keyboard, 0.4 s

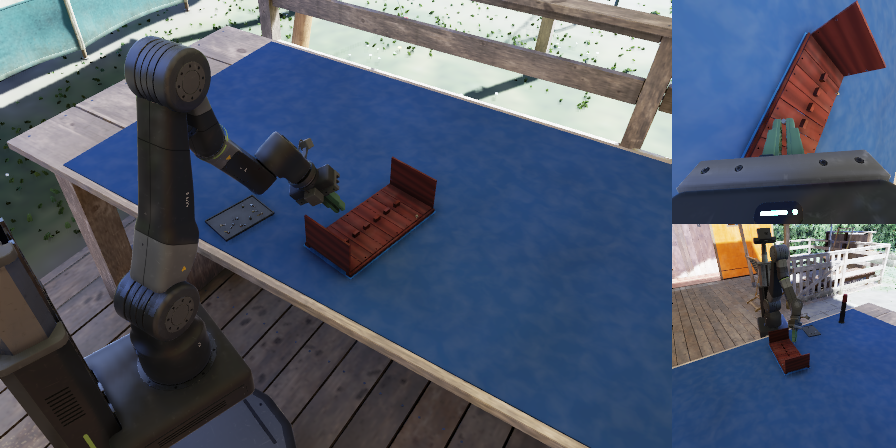R -9 894 1020, 56 81 16, 83 -54 -14, 6. Base. Camera 958, -1 68 73, 100 2 0

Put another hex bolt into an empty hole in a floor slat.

> d63 r4 s8 i13 e18 j7 x6
